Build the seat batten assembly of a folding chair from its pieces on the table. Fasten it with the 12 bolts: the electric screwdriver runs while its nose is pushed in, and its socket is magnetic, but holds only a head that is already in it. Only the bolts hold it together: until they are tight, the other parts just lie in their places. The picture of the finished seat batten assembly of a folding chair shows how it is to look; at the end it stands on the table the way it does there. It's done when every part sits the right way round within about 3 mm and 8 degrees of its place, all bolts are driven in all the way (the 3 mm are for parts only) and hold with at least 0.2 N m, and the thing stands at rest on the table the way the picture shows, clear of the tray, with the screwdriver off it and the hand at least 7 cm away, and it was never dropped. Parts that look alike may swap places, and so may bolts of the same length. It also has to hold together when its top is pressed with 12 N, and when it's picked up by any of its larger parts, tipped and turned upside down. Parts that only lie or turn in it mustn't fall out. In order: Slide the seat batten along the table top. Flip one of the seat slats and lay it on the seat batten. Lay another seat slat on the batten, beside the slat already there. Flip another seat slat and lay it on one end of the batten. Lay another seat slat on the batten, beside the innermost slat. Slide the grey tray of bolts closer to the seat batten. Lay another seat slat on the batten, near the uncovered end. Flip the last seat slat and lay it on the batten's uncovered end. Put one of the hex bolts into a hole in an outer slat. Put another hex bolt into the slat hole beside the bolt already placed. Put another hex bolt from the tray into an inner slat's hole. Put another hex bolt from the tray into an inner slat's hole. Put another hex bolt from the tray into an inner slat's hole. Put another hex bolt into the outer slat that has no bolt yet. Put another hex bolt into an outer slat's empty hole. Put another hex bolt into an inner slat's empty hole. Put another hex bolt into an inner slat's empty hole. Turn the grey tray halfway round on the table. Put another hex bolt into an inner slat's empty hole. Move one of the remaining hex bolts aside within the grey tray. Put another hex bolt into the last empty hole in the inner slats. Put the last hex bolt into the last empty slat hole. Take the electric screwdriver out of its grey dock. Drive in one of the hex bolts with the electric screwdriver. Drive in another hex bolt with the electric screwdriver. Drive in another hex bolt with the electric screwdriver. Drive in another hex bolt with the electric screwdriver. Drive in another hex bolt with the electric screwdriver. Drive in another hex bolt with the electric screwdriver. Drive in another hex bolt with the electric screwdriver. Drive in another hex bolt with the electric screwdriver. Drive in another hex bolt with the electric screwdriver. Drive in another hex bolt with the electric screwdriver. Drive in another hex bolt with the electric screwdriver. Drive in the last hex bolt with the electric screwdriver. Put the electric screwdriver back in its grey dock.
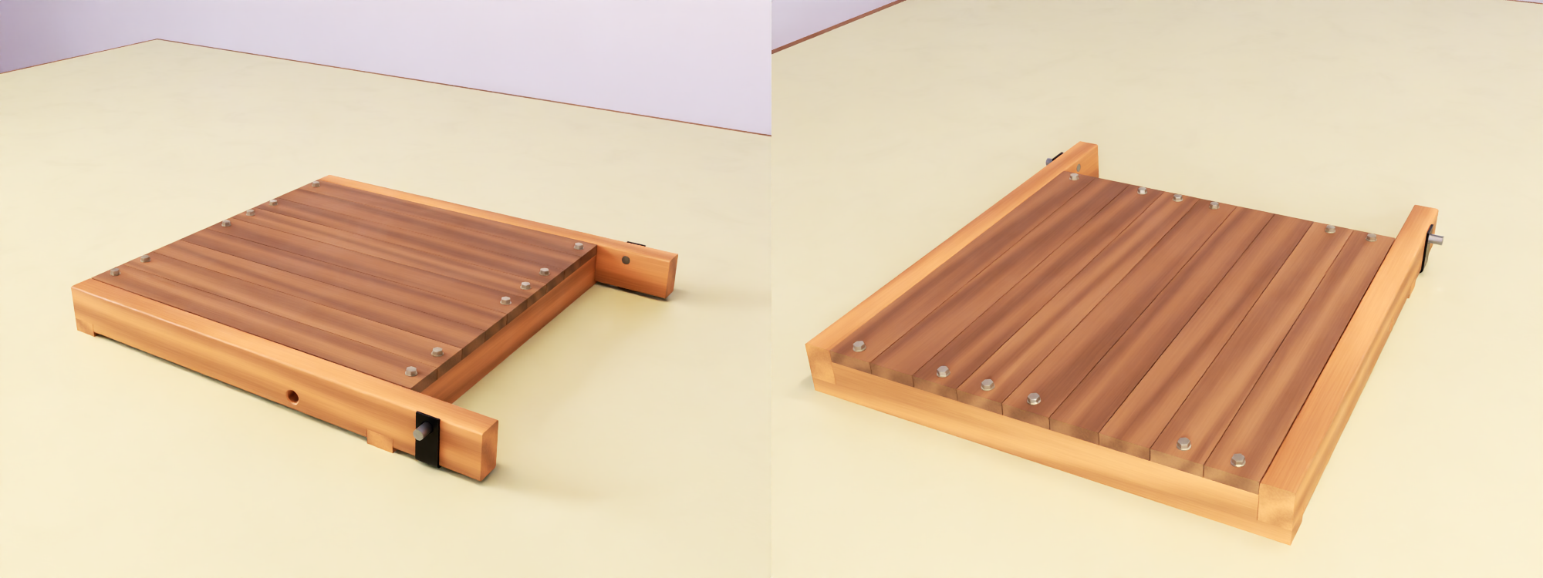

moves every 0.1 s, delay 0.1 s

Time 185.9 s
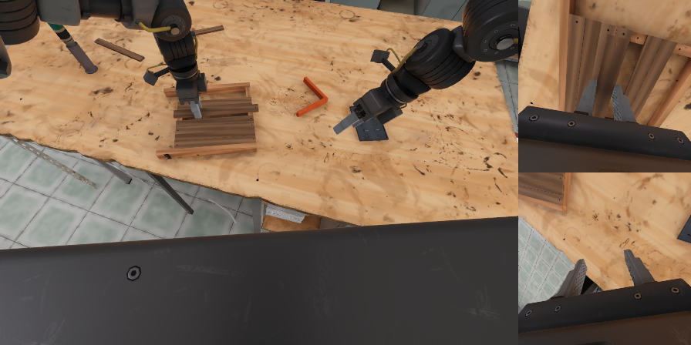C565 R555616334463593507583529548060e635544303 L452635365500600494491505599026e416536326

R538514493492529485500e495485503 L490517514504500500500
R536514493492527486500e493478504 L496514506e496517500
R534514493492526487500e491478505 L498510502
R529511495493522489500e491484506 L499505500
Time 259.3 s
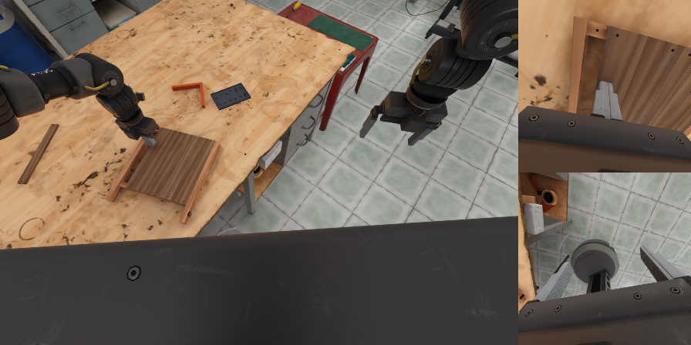C565 R580620329500600500598500480110e631530304 L404669359500600500596500471000e382569311

L500503500
L500507500
L500509500
L500508501
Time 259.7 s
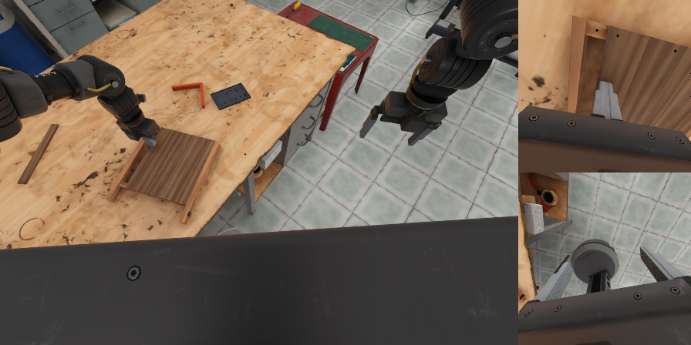C565 R580620329500600500598500480110e631530304 L404671359500600500596500471000e382570311

L500505500
L500503500
hold
hold
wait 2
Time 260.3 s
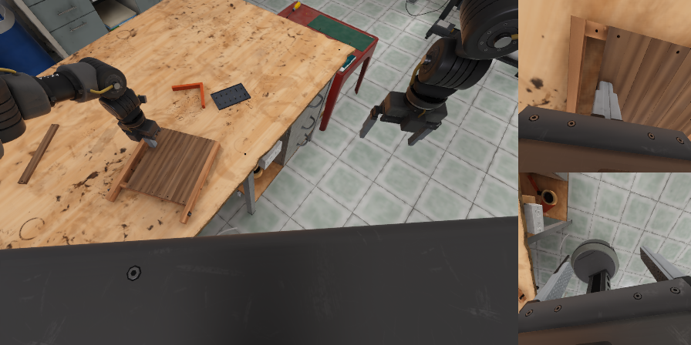C565 R580620329500600500598500480110e631530304 L404672359500600500596500471000e383571311

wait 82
L500500500
L500496499
L496490498
L490483497501499499500
L481479494503498499500
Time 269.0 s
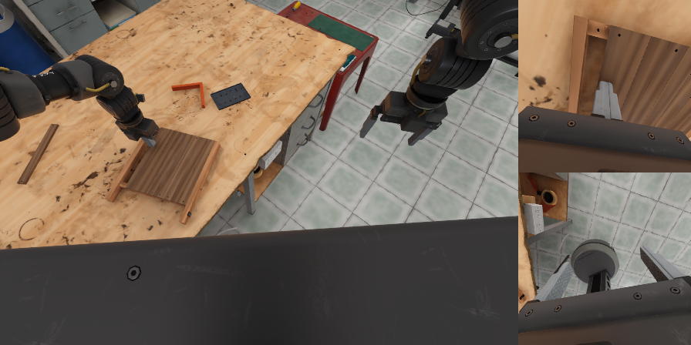C565 R580620329500600500598500480110e631530304 L403669358500600500596500471000e382569310

L473478490504498499500
L464481485505498499500
L458482483507498499500
L454484482508497498500
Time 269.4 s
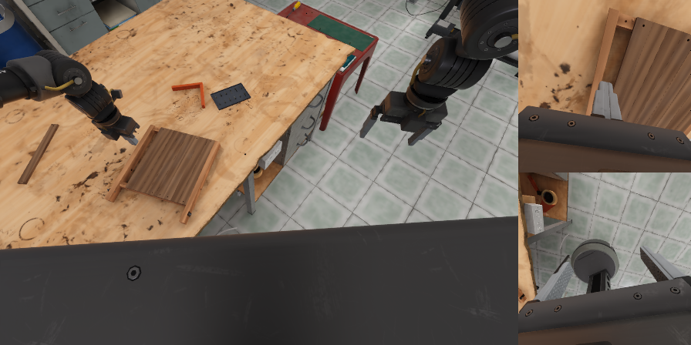C565 R580620329500600500598500480110e631530304 L388660353501600508597501474000e365562298

L454485485508497498500
L451485486507497499500
L450485487507498499500
L450484487508498498500
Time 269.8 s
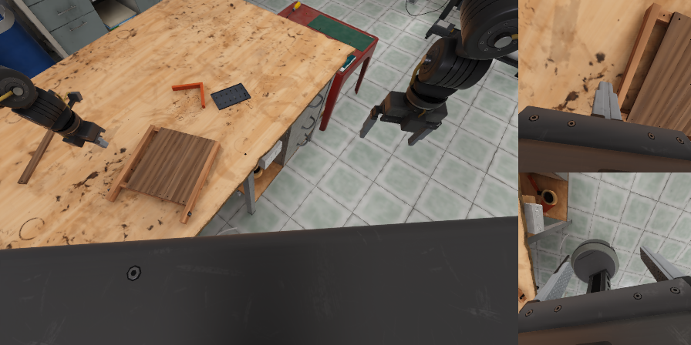C565 R580620329500600500598500480110e631530304 L368653347503598519598502478000e351558281

L452484486508497498500
L452485484508497499500
L452486485507497499500
L451485484507497499500
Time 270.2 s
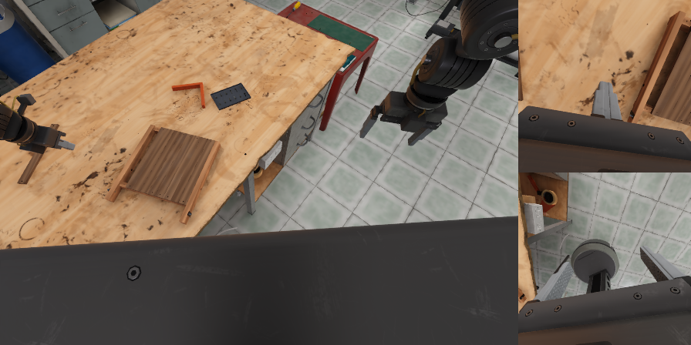C565 R580620329500600500598500480110e631530304 L348647341504595530598501482000e343556264

L453484483508497499500
L452483481508497499500
L452483482508497499514
L452482483508498499506
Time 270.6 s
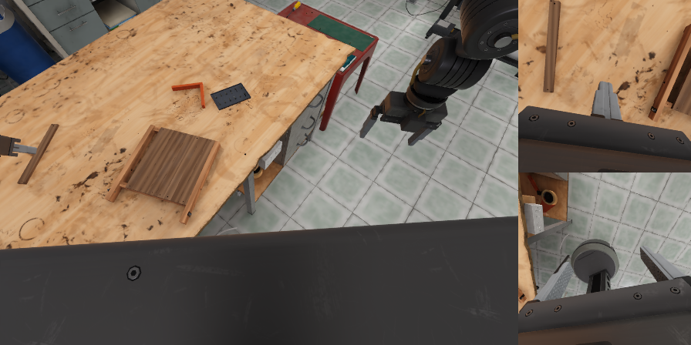C565 R580620329500600500598500480110e631530304 L328640334504591541599501487000e340553250

L450482483507497499520
L450483483507497498500
L451486483508497498540
L456488485507498499535
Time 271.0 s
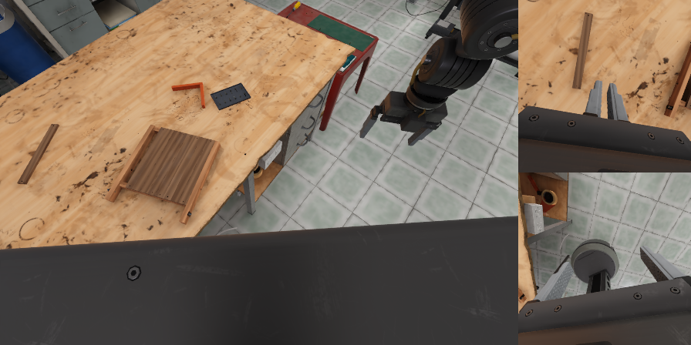C565 R580620329500600500598500480110e631530304 L307633327505586551600500491025e339552243

L461488488506498500535
L471490492505498500500
L480494495503498500500
L490497498
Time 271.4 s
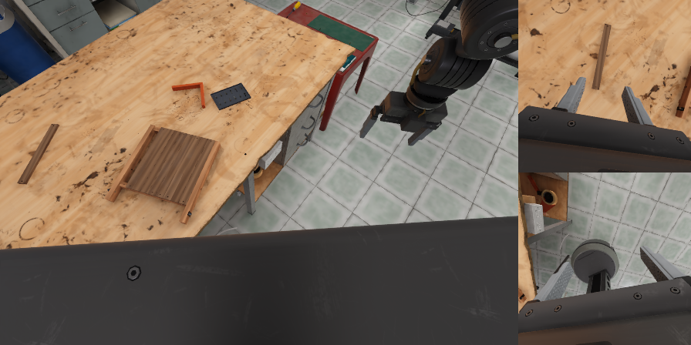C565 R580620329500600500598500480110e631530304 L294629323504582557600500493060e339553244

hold
L499500500500500500500
hold
hold
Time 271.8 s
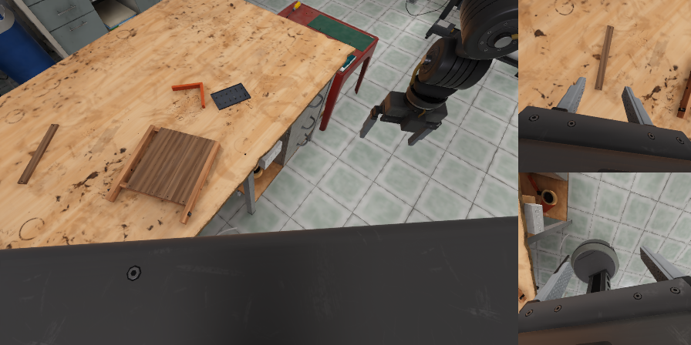C565 R580620329500600500598500480110e631530304 L293629323504582557600500493060e339553245

hold
R500502500 L500502500
R500508500 L500507500e500508498
R500516500 L500515500e500516498
R500522500 L500522500e500524498
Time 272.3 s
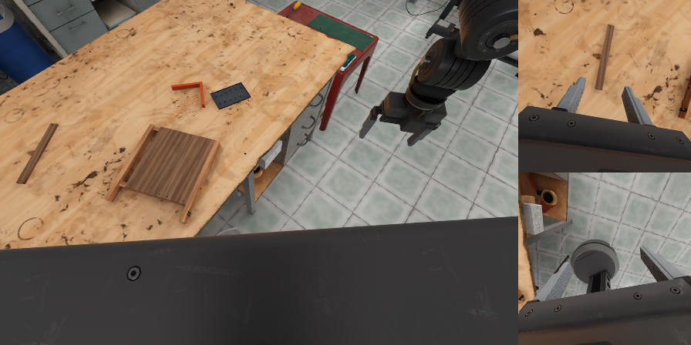C565 R580620329500600500598500480110e631529304 L293629323504582557600500493060e339552245

R500526500e500526500 L500526500e500528499
R500530500e500530500 L500531499e500531499
R500534500e500533500 L500534500e500534499
R500534500e500534499 L500534501e500534499
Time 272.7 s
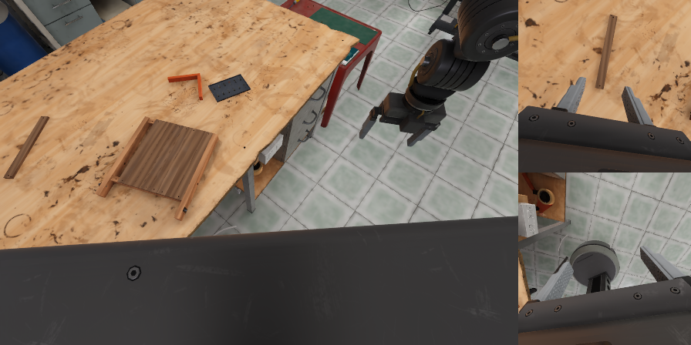C565 R580622329500600500598500480110e631531305 L293631323504582557600500493060e339555245

R500533500e500533498 L500533500e499534498
R501529500e499530497 L500529500e499530497
R500524500e499525497 L500524500e499525497
R500519500e499519497 L500518501e498520497
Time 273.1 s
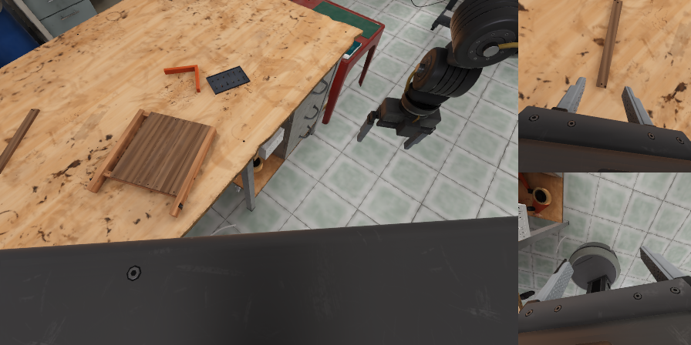C565 R580625329500600500598500480110e632534305 L293633323503582557600500494060e339557246

R500511500 L500511500e498513496
hold
hold
R500500500
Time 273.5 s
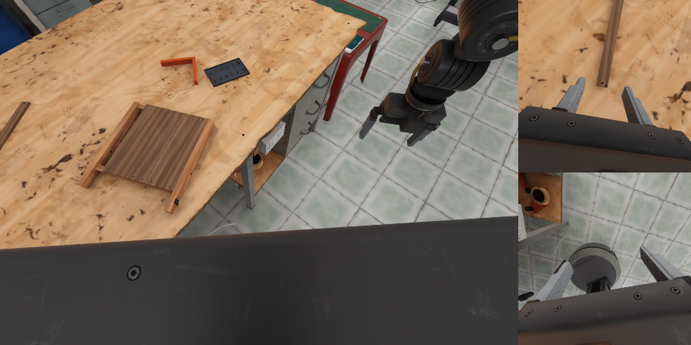C565 R580621329500600500598500480110e632531304 L293630323504582557600500493060e339554245

hold
R500501500
hold
hold
hold
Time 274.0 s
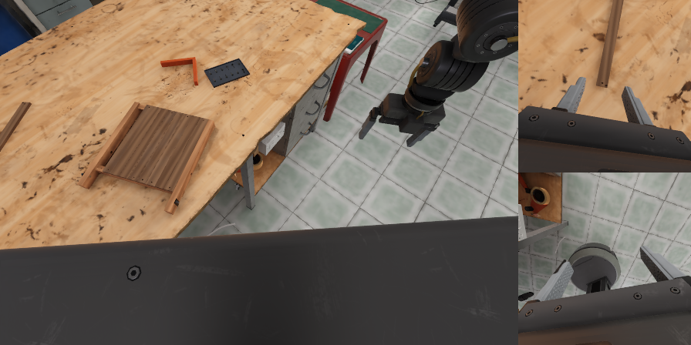C565 R580621329500600500598500480110e631532304 L293630323504582557600500493060e339554246

hold
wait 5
L500503501
L501507501
L501513501501500500500
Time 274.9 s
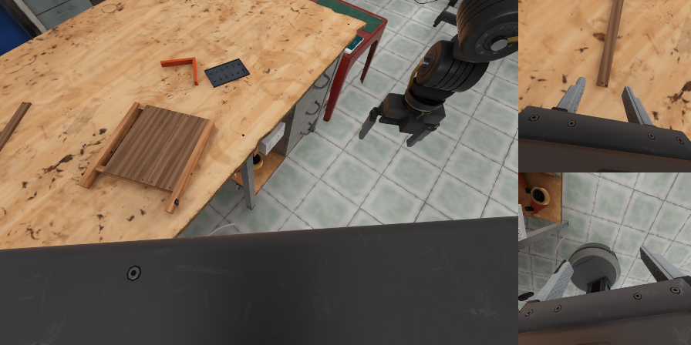C565 R580621329500600500598500480110e631532304 L293631323504582557600500493060e339555246

L501517500
L501517500
L500515500
L500510500
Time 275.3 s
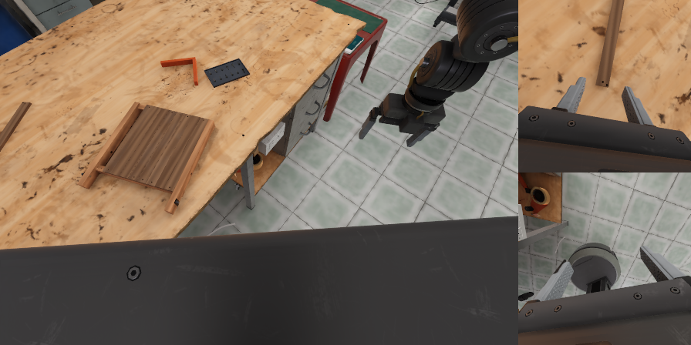C565 R580621329500600500598500480110e631532304 L293638323504582557600500493060e340558247

hold
hold
hold
hold
hold
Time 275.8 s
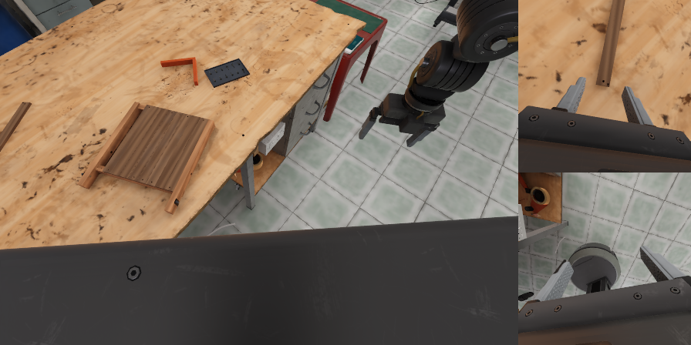C565 R580621329500600500598500480110e631532304 L293639323504582558600500493060e340558247

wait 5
L500501501500500500493
L500504507
L501508515500500500483
L501513522
L501516524
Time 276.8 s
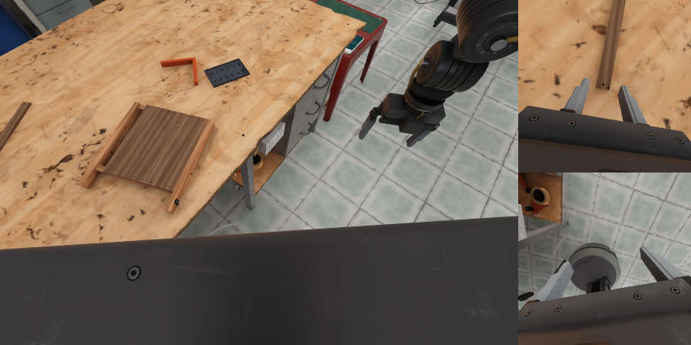C565 R580621329500600500598500480110e631532304 L293642327504582558600500493043e341562254

L501514517
L500509507499500500500
L499504501
hold
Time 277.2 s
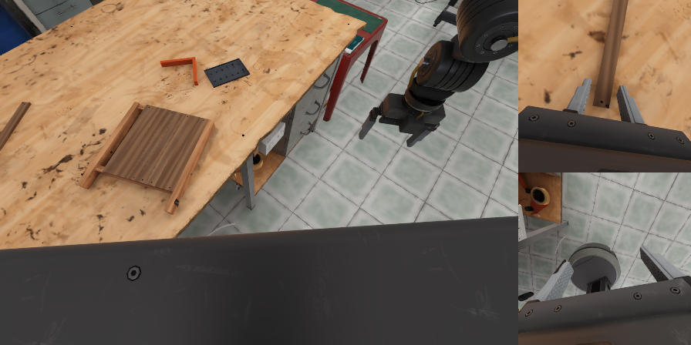C565 R580622329500600500598500480110e631532304 L293647333504582557600499493043e344566262

L500500500
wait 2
L500500499
L500503499
L500505500
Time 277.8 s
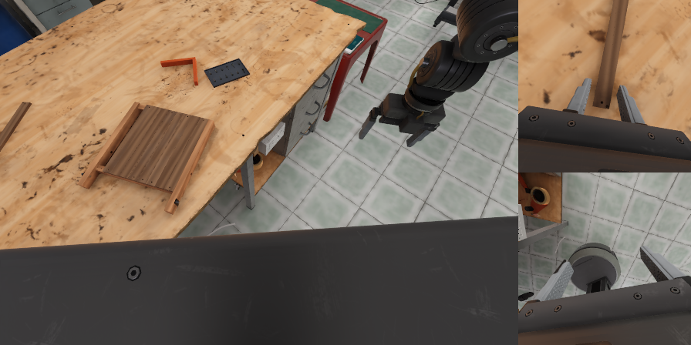C565 R580622329500600500598500480110e631532304 L294647333504582557600500493043e344566262

L500506500
L500506499
L500500500
hold
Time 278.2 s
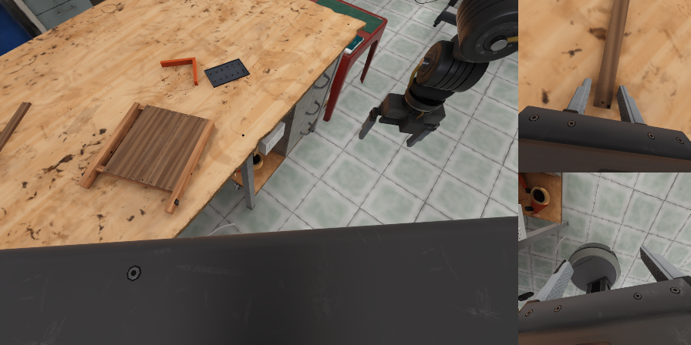C565 R580622329500600500598500480110e631532304 L293648333504582557600500493043e344568263

hold
hold
hold
hold
hold
